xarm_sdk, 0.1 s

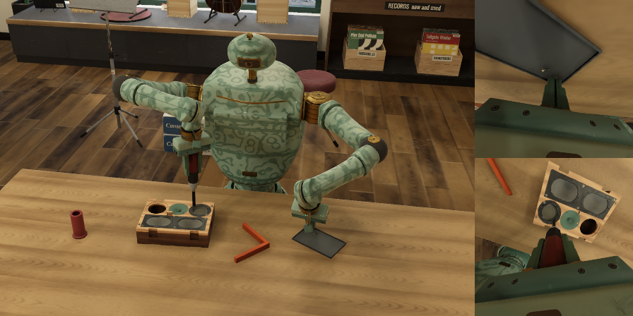R 507 -140 199, 2 0 -100, 61 -79 1, 31. L 494 256 18, -41 9 -91, -22 -98 0, 2. Base. Camera 1923 235 1089, -85 -14 -50, -16 99 1
right.set_servo_cartesian([507.4, -140.4, 198.7, 179.5, -1.0, 37.8])
right.set_gripper_position(243)
left.set_servo_cartesian([494.3, 255.8, 18.1, -180.0, 25.2, -12.7])
left.set_gripper_position(12)
base.move(0.0, 0.0, 0.0)

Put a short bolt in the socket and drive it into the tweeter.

right.set_servo_cartesian([507.9, -140.7, 193.5, 179.8, -0.9, 37.8])
right.set_gripper_position(166)
left.set_servo_cartesian([494.8, 255.8, 17.5, -179.9, 25.1, -12.6])
left.set_gripper_position(20)
base.move(0.0, -0.1, 0.0)
